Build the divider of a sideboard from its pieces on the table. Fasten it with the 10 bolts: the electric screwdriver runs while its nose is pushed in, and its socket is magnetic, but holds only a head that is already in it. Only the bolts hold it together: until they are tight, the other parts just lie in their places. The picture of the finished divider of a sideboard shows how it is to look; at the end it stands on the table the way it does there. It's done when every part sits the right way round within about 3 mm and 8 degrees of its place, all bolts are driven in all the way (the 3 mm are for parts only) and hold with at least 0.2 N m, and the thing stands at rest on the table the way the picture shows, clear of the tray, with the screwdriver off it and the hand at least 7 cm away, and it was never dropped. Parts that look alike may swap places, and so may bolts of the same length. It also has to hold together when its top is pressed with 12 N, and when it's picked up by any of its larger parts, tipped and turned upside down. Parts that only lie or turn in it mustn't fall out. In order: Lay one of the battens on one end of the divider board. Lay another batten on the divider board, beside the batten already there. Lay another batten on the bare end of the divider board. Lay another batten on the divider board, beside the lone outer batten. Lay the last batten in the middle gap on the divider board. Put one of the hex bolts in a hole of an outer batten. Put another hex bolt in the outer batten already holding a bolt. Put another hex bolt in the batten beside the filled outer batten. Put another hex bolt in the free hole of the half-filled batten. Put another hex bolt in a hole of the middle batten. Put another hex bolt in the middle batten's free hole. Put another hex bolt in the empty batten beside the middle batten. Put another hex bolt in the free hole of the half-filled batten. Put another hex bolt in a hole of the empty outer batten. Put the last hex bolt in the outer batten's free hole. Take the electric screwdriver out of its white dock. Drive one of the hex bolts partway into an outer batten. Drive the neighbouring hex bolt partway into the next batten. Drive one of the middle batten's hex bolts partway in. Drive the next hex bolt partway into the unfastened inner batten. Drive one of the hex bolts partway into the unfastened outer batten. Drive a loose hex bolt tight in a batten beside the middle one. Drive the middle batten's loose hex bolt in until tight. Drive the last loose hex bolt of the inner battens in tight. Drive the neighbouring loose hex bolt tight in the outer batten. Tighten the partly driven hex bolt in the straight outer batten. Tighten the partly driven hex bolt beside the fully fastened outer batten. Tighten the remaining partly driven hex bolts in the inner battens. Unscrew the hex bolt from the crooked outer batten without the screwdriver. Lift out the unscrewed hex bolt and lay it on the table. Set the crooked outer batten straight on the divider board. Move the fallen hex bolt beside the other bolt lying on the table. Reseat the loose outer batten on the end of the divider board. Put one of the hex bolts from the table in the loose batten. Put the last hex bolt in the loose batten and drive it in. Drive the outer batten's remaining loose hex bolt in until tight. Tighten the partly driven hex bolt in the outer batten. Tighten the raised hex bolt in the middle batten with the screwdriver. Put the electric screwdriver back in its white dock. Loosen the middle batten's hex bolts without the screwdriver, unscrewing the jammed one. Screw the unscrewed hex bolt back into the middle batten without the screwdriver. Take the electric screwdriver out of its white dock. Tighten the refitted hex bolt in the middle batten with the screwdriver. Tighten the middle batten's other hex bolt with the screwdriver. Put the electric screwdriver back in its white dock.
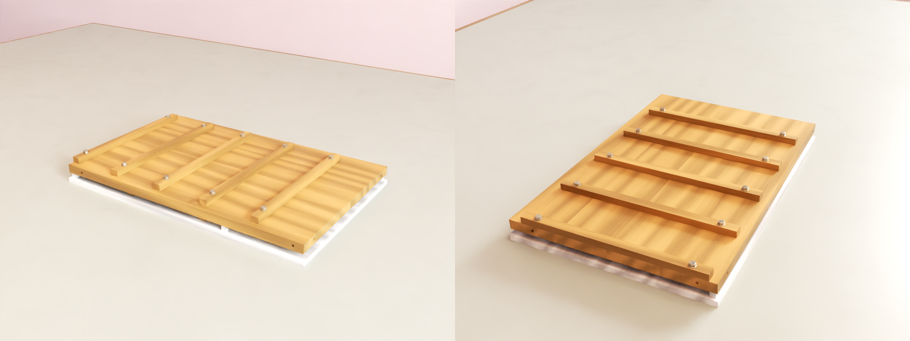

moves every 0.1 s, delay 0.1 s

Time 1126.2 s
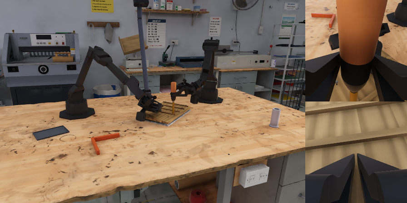C517 R513612555549561562577504436003 L527587555411534469468504595030

hold
hold
hold
hold
L503511501
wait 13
L503509501
L501496500499500500500
L500483500497499502500
L500477500496498503500
L499475500
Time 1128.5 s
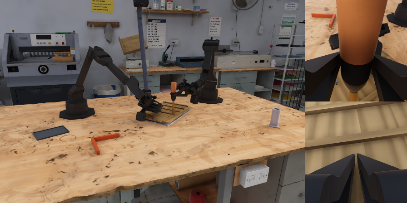C517 R513612555549561562577504436003 L528587555411533469468503595030

L499469499
L500461497496498502500
L506456498
L515457499496497502500
L531464502496496501500
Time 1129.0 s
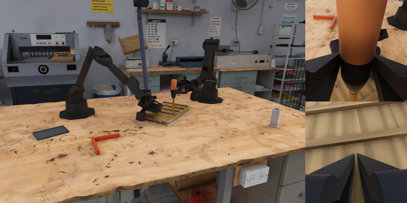C517 R513612555549561562577504436003 L528583555412534467466503594030

L548471505497494501500
L561479508498492501500
L566483510498491501500
L567486511498490501500
L567487512498489501500
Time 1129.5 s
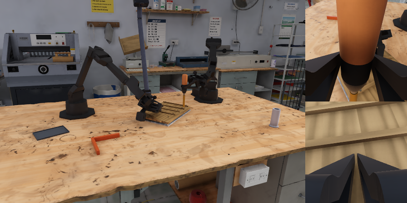C517 R513612555549561562577504436003 L546577557415535460458503591030

L567488512498488501500
L568488511497487501500
L568489511497486500500
L568490511497485500500
L564490510497485500500
